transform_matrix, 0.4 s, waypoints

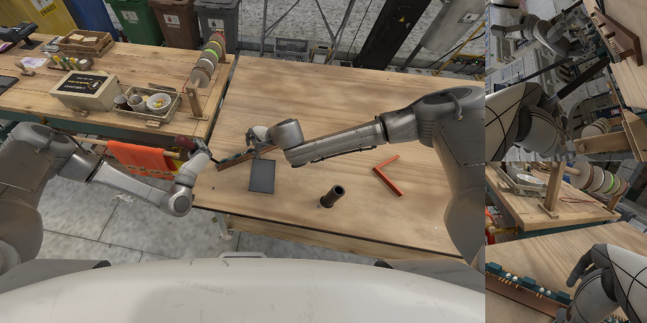R 577 -32 37, -10 23 -97, 93 37 0, 21, tips 15 25 122, 17 77 123, 7 47 80, -11 44 71. L 556 171 126, 94 35 -5, -34 87 -36, 0, tips 23 -67 113, 22 -45 68, 6 -43 69, -11 -40 63. Base. Head 0 58. Camera 125 1 681, 53 0 -85, 0 -100 0
right matrix: -0.362 0.927 -0.097 0.577 0.897 0.375 0.234 -0.032 0.254 -0.002 -0.967 0.037; gripper: 0.021; thumb: 0.015 0.025 0.122; index: 0.017 0.077 0.123; middle: 0.007 0.047 0.080; ring: -0.011 0.044 0.071
left matrix: 0.085 -0.341 0.936 0.556 -0.353 0.869 0.348 0.171 -0.932 -0.360 -0.047 0.126; gripper: 0.000; thumb: 0.023 -0.067 0.113; index: 0.022 -0.045 0.068; middle: 0.006 -0.043 0.069; ring: -0.011 -0.040 0.063
base: 0.000 0.000 0.000
head: 0.000 1.013

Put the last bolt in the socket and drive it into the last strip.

right matrix: -0.362 0.927 -0.097 0.577 0.897 0.375 0.235 -0.032 0.254 -0.002 -0.967 0.037; gripper: 0.020; middle: 0.007 0.047 0.079
left matrix: 0.086 -0.342 0.936 0.555 -0.356 0.867 0.349 0.174 -0.930 -0.363 -0.048 0.133; thumb: 0.024 -0.071 0.111; index: 0.022 -0.048 0.066; middle: 0.006 -0.048 0.067; ring: -0.011 -0.045 0.059
